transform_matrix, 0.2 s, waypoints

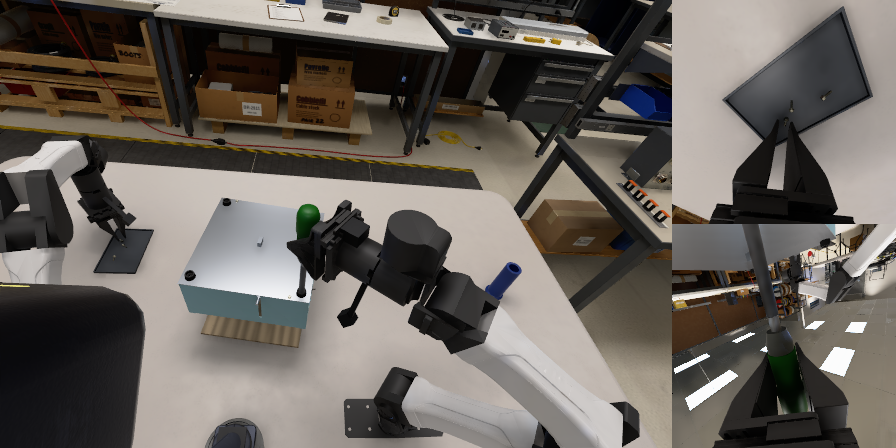R 226 -89 1095, 62 78 -9, -78 62 -1, 29. L 486 380 784, 0 0 -100, -72 70 0, 14. Camera -126 -86 1497, 70 -11 -71, -4 -99 12
right matrix: -0.044 -0.782 0.622 0.226 -0.074 0.623 0.779 -0.089 -0.996 -0.012 -0.085 1.095; gripper: 0.029
left matrix: -0.699 -0.715 0.000 0.486 -0.715 0.699 -0.001 0.380 0.001 0.000 -1.000 0.784; gripper: 0.014

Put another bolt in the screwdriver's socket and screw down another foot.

right matrix: -0.044 -0.783 0.621 0.226 -0.075 0.622 0.779 -0.089 -0.996 -0.012 -0.086 1.095; gripper: 0.019
left matrix: -0.700 -0.714 0.000 0.489 -0.714 0.700 -0.001 0.382 0.000 0.000 -1.000 0.793
